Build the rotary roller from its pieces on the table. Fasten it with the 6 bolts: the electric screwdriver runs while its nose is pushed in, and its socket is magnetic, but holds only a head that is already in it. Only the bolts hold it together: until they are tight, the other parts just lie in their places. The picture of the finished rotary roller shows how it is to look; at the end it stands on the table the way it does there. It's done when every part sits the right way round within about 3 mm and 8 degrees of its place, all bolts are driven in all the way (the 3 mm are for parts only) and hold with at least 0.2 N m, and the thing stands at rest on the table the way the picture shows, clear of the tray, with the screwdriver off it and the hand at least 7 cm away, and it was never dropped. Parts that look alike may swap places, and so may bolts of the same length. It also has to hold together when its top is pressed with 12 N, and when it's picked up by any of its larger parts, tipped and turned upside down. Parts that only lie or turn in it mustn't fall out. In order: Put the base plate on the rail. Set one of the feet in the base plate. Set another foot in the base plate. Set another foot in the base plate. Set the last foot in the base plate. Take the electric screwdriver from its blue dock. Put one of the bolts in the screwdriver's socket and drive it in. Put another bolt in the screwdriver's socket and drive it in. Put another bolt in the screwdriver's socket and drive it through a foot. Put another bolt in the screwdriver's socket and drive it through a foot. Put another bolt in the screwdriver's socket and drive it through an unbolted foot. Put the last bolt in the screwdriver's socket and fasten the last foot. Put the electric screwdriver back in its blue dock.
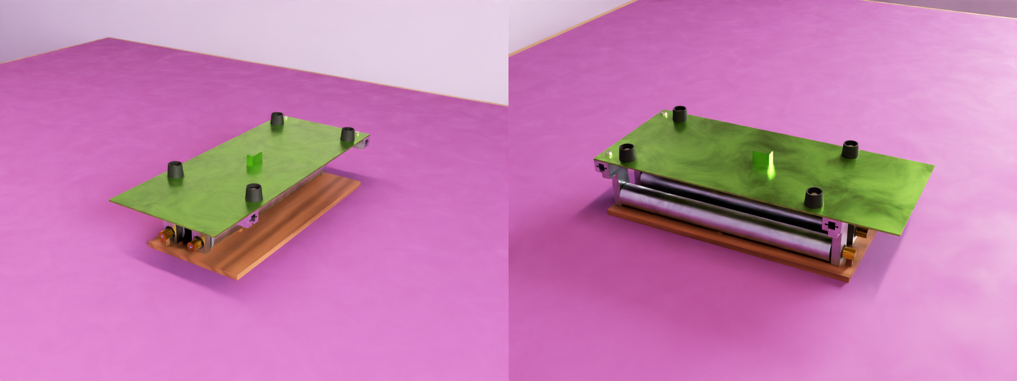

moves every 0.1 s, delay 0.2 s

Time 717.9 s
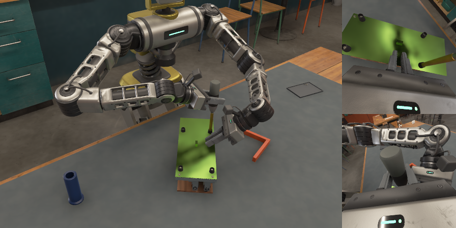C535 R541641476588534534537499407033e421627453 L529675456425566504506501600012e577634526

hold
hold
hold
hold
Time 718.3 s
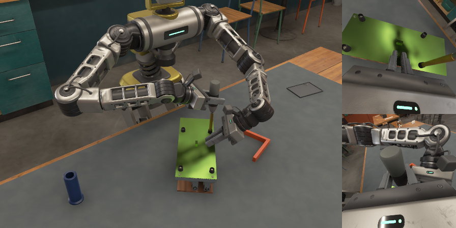C535 R541641476588534534537499407033e421627453 L529675456425566504506501600012e577634526

hold
hold
hold
R501506500
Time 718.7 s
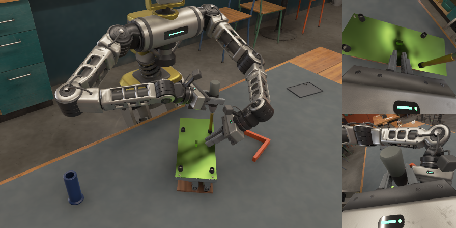C535 R541642476588534534537499407033e421627453 L529675456425566504506501600012e577634526

hold
hold
hold
hold
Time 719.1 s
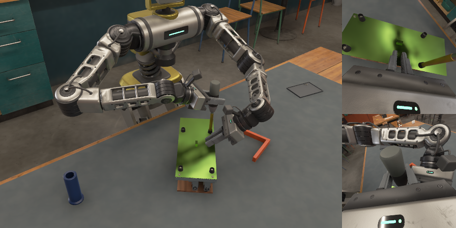C535 R541642476587534534537499407033e421627453 L529675456425566504506501600012e577634526

hold
hold
hold
hold
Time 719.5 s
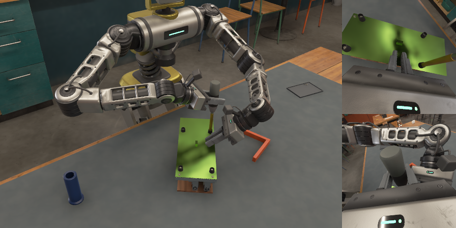C535 R541642476587534534537500407033e421627453 L529675456425566504506501600012e577634526

hold
hold
hold
hold
hold
hold
hold
hold
hold
hold
hold
hold
hold
hold
hold
hold
hold
hold
hold
hold
hold
hold
hold
hold
hold
hold
hold
hold
hold
hold
hold
hold
hold
hold
hold
hold
hold
hold
L501503500
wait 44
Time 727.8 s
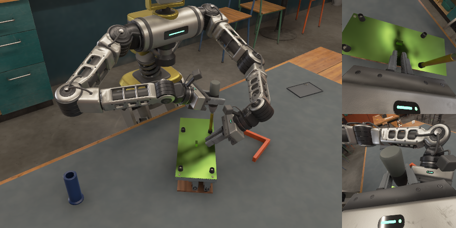C535 R541642476588534534537500407033e421627453 L529675456425566504506501600012e577634526

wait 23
R500505500
R500503499
R500500500
R501498500
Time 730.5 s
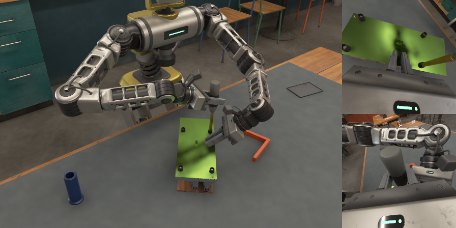C535 R541642476588534534537500407033e421627453 L529675456425566504506501600012e577634526

R501492500
R501486500
R500477500 L501501500
R499476500 L501497500500500499500
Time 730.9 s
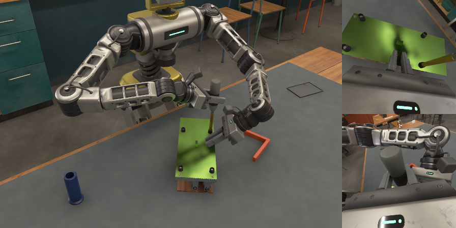C535 R541639476587535534537500407033e421627453 L530675456425566504506501600012e577634526

R499475499 L501489500
R500477499 L501481502501499499500
R500482500 L506480508504497499500
R500488500 L514483514507495498500
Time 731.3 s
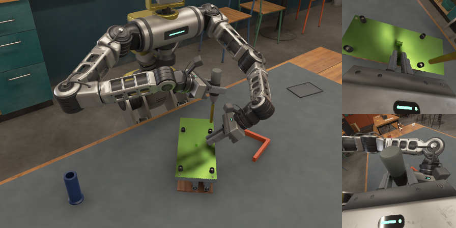C535 R541629476587535534537500407033e422623452 L530672456426567504506500600012e578633526

R500493500 L522488521510491496500
L529495528514488495500
L535501533517485494500
L538505535518484494500
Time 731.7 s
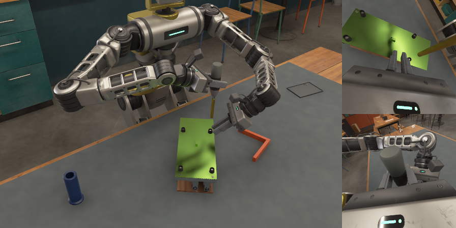C535 R541625475587534534537500407033e423621451 L537666463429570505495489599012e586630530

L538507536518483493500
L537508537518483493503
L536507538517482493500e523491535
L536507539517482493496
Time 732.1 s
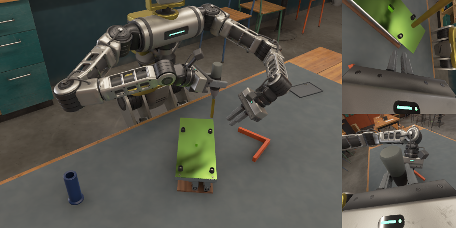C535 R541625475587534534537500407033e423621451 L553668478435576507469466589013e599628544

L537507538517481493500
L538507537516481493500
L539505536515481492500
L538505536515481492500
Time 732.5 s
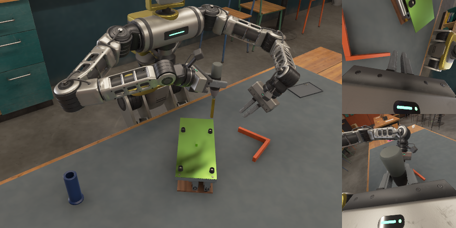C535 R541625475587534534537500407033e423622451 L572671496442581509439450562011e610624563

L538505537515481492500
L539506537514480492503
L539506537513480492500
L537505538513479492496
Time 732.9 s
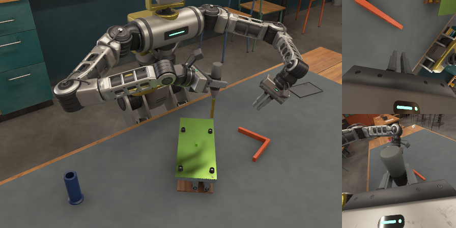C535 R541625475587534534537500407033e423622451 L587673509449585511421449534011e613621574

L537505538513479491500
L538505539512479491500
L539506538511479491500
L540506538511478491500
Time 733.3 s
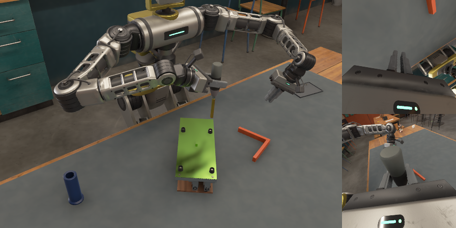C535 R541625475587534534537500407033e423622451 L606675527458590512409458494010e614617591

L539507538511478491500e497491521
L539506538510478491500
L538506537509478491500
L537507538509478491500
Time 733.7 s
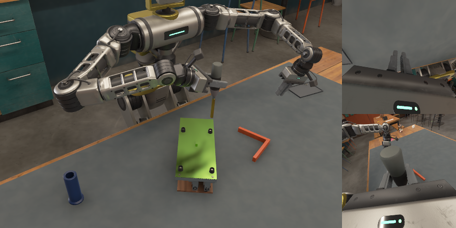C535 R541625475587534534537500407033e423621451 L621678541465593513412472463010e613615599

L537507538508478490500
L538506537507477490500
L538506537507477490500
L538506537507477490500
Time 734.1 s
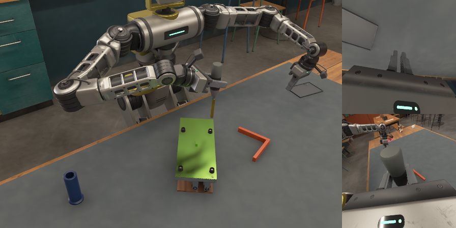C535 R541625475587534534537500407033e423621451 L638681557473595514427490433010e611613606

L538505537506477490500
L538504536505477490500
L536506534505478490500
L532508532504480491500
